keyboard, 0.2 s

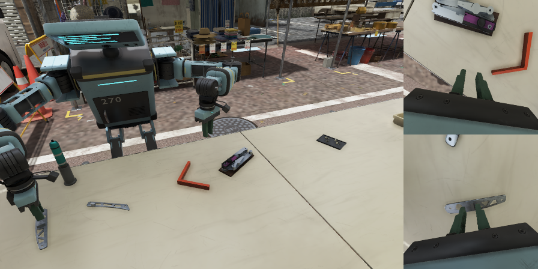R -548 596 503, 0 100 0, 55 1 -84, 22. L 12 521 860, 0 100 0, -64 0 -77, 24. Base. Camera 1413, -2 52 85, 100 3 0

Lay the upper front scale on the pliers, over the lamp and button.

R> f5 s1
